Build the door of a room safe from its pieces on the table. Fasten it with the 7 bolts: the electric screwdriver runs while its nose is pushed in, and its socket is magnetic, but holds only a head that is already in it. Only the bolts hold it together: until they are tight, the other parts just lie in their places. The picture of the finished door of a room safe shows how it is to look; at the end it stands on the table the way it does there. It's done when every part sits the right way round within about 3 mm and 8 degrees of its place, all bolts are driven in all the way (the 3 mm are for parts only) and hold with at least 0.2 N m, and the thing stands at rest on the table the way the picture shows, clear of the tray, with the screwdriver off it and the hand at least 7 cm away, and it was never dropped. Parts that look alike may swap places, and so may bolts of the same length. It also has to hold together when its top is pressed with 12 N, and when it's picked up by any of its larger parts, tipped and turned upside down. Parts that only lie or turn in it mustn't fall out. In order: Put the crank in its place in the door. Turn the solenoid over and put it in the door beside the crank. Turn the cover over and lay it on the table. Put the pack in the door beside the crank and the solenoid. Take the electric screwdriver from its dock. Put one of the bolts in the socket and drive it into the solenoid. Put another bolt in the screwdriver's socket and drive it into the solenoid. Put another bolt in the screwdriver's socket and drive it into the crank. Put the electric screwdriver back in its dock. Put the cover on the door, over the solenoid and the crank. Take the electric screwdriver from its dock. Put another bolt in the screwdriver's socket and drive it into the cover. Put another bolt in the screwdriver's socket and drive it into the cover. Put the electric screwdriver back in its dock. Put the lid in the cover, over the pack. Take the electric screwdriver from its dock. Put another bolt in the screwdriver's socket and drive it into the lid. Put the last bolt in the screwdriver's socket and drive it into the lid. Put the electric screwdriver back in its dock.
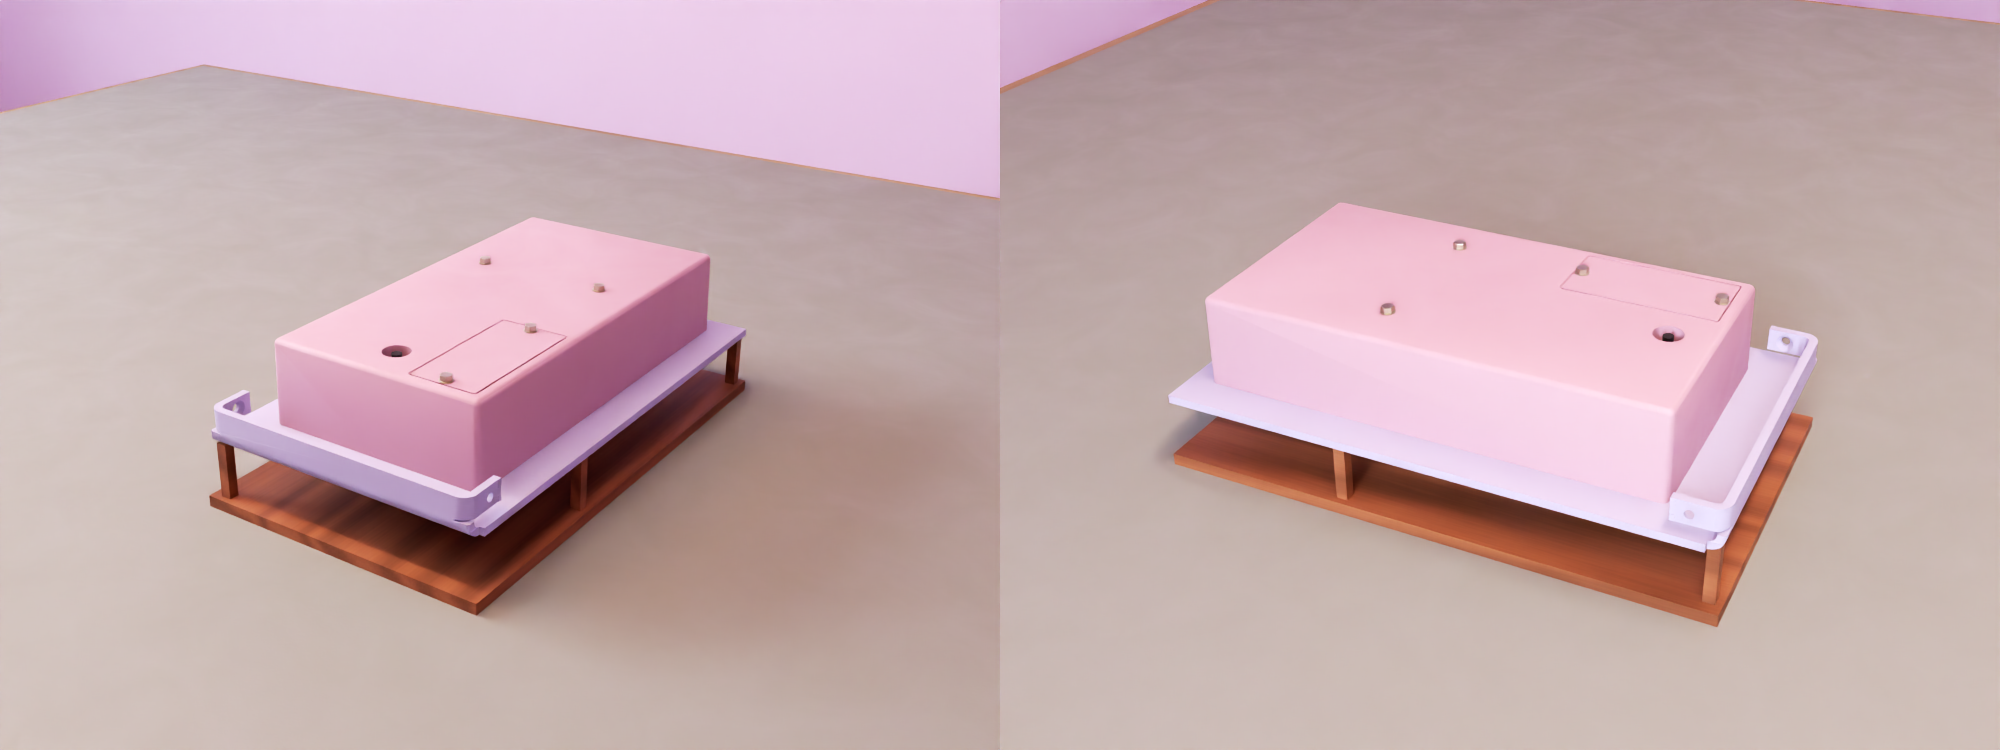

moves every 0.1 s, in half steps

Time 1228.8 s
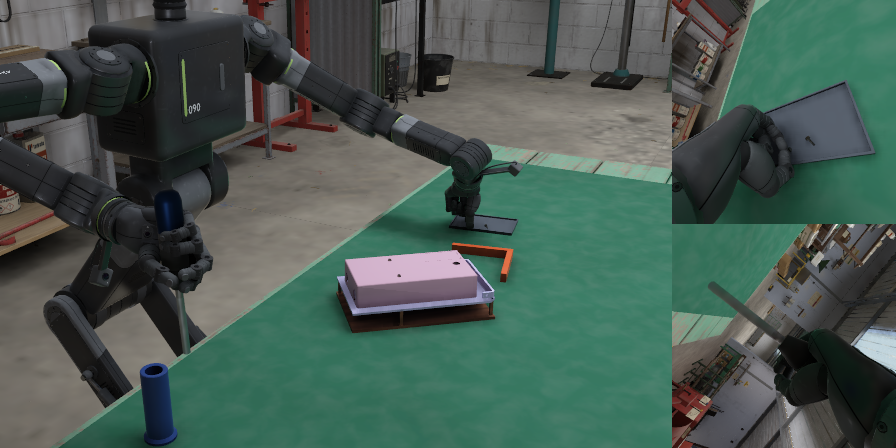C521 R450603478528504404595512528000t516542621i523556624m506555623r490537575l478536573e348562542 L576675700499600500498500400000t517462606i519448608m507456566r490458559l479460554e517612725

L504502518503518500500
L502502520503518500500
L504502518503518500500
L504502518504518499500
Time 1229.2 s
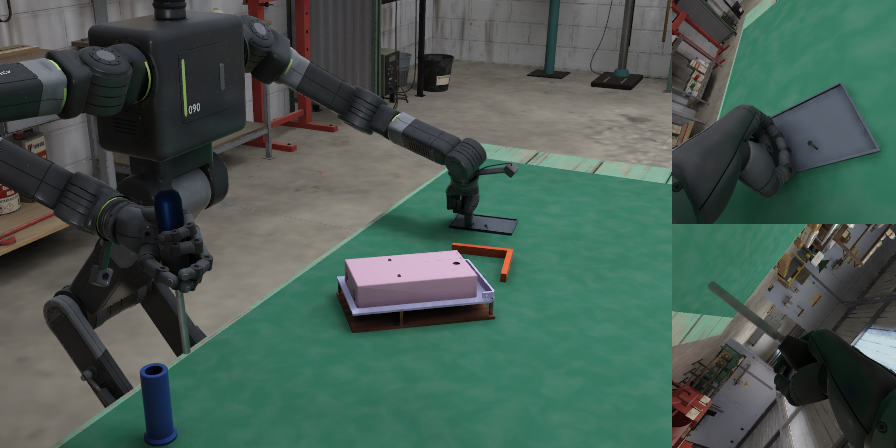C521 R450603478528504404595512528000t516542621i523556624m506555623r490537575l478536573e348562542 L577675703500600502486502401000t517462606i519448608m507456566r490458559l479460554e516611729

L504502516503518500500
L503502514503514500500
L503502511501510501500
L501502504500504500500
